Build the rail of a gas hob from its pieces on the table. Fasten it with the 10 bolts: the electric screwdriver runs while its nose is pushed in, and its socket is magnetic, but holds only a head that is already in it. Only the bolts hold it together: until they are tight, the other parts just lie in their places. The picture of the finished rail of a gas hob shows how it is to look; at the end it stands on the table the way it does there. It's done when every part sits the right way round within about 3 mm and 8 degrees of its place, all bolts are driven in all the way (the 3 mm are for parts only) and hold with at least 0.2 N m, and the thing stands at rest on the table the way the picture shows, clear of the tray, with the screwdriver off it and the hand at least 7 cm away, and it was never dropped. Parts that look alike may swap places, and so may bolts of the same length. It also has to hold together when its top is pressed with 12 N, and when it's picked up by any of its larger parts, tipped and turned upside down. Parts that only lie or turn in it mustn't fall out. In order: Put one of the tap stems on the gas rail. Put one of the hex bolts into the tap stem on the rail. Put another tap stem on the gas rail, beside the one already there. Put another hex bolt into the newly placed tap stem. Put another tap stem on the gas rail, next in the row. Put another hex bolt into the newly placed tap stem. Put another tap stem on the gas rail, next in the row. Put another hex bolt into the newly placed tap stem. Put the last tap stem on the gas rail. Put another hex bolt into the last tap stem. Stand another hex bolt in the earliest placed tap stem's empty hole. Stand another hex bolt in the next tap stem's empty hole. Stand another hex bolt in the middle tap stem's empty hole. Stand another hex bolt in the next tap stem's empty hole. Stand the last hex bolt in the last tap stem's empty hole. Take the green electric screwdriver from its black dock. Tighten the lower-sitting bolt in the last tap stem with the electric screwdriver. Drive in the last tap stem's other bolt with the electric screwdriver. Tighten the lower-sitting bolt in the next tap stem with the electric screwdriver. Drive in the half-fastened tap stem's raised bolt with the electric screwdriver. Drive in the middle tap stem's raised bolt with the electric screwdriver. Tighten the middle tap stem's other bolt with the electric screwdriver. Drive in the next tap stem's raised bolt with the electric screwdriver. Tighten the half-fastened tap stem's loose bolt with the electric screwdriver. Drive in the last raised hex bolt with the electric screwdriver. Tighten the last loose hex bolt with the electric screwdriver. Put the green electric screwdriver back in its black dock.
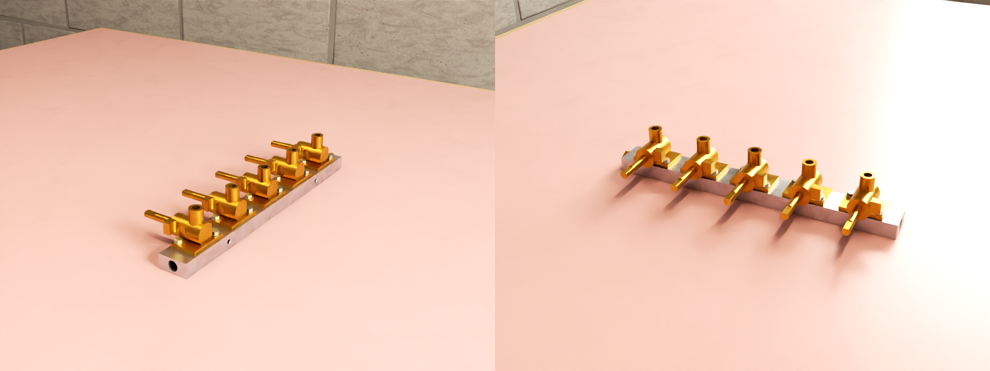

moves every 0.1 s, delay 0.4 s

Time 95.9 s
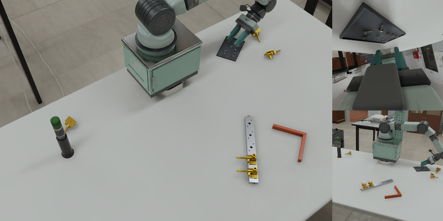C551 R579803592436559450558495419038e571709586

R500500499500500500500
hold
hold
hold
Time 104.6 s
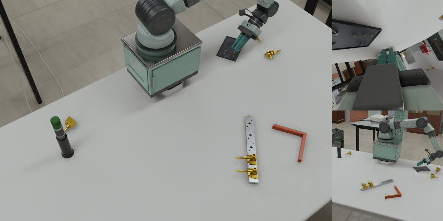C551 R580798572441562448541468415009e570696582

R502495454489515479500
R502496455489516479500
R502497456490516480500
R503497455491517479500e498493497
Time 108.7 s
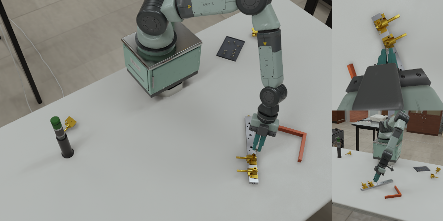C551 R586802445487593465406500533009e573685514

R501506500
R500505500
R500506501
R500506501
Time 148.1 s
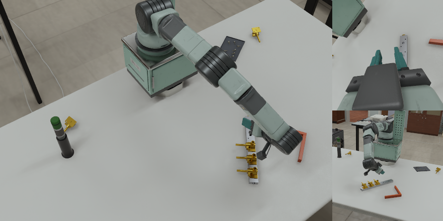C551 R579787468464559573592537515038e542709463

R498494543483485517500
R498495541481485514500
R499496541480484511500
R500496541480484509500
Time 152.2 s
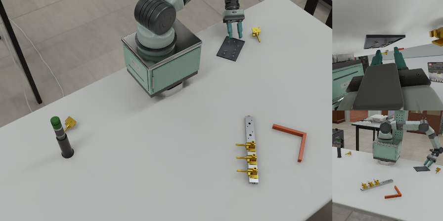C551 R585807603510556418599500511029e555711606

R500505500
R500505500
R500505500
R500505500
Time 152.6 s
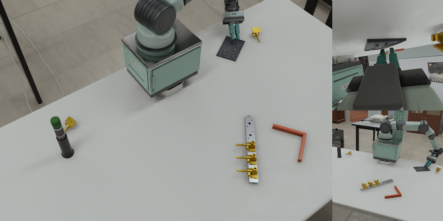C551 R585809603509556418599500511014e555713606

R500504500
R500503500
R501503499
hold
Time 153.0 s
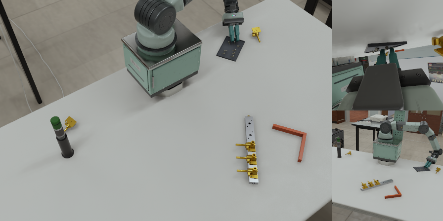C551 R585811602509556418599500511014e555714606

R500500500
hold
hold
hold
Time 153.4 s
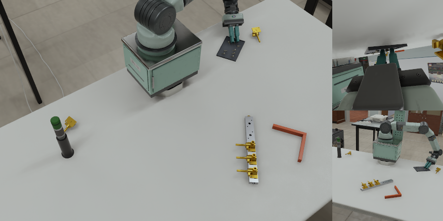C551 R585812602509556417599500511014e555716606

hold
hold
hold
hold
R500500500500500500486
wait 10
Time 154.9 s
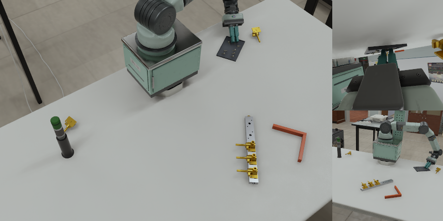C551 R585812602510556418599500512009e555716606

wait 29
R500499500
R500492499
R500484497500501498500
R499477487501505493500
R498475475502509488500
R498477463503512483500
R496482457504515480500
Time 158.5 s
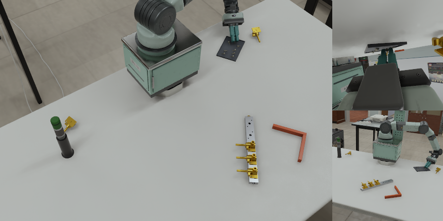C551 R585810602510556418599500511009e555714606

R496486455505517477500
R497489458505517477500
R497492457504518477500
R497494459504518477500
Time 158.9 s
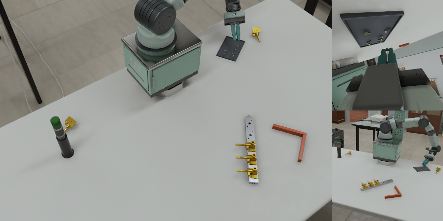C551 R585800590510557418598479497009e556700602

R497494460505518477500
R498494461506519477500
R498495460506520477500
R498496462505520478500
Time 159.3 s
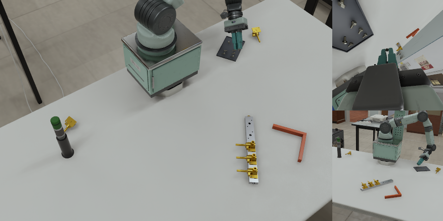C551 R583796571509560420581449471009e555687597

R499496463505520478500
R500496463506520478500
R500497464506520479500
R500498464506521479500
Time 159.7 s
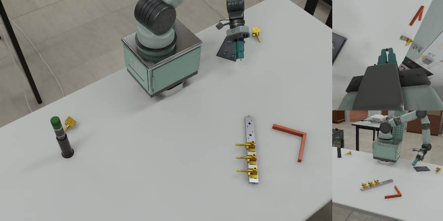C551 R582794554508564423548430447009e554679594

R500499464506521480500
R501499464506521480500
R501499463507523480500
R502500465507523482500
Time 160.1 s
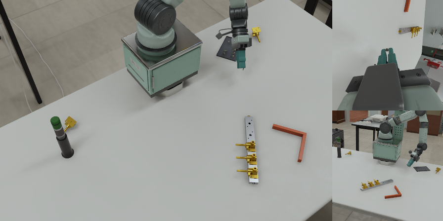C551 R582793538506568427506427432009e554676591

R502500464507523482500
R501501462507524483500
R501502462507524484500
R503502462506524484500
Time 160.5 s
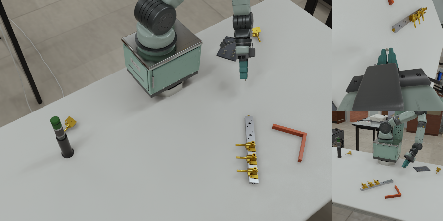C551 R583793523503574433462439431009e556675587

R503502462506525485500
R502502460507526486500
R502502460507526487500
R502503459506525488500
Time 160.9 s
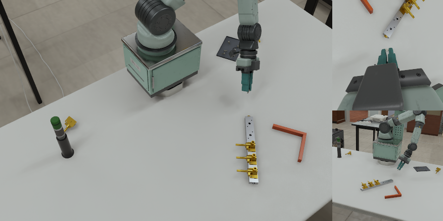C551 R584793507500580440427459445009e562675577

R502504458505525489500
R503505456505526490500
R504506454505526491500
R504507453505525492500
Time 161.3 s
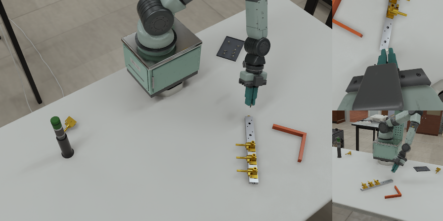C551 R585794489495586449405481476009e569672557

R503508461504520494500
R502509470503514496500
R501511482501508497500
R501511493500504498500
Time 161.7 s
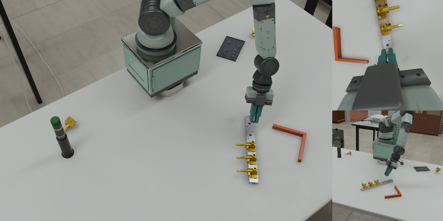C551 R587797470490591459401495514009e570672531

hold
R500502500
hold
hold
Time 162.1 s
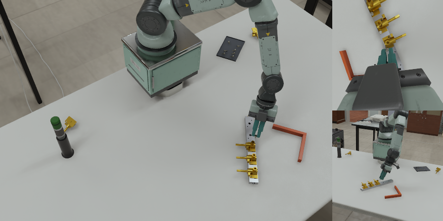C551 R587801459488593465405500532009e569676515

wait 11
R501501500
R501503500
R500505500
R500506500
R500506500
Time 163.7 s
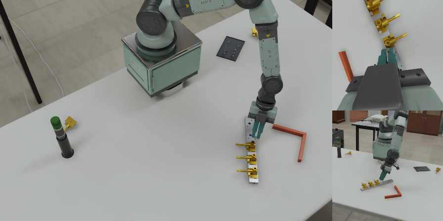C551 R587802459488593464405500532009e570678515

R500505500
R500506500
R500506500
R500506500
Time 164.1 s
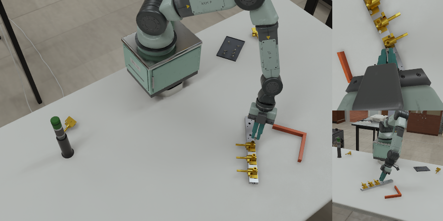C551 R588804459488593464405500532009e571680514

R500505500
R500505501
R500504501
R500503500
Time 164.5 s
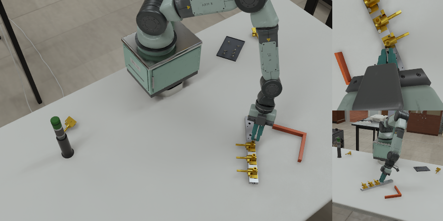C551 R588806459488593464405500532009e572682514

R500503500
R500503500501501500500
R500502500
R500502500500500500500
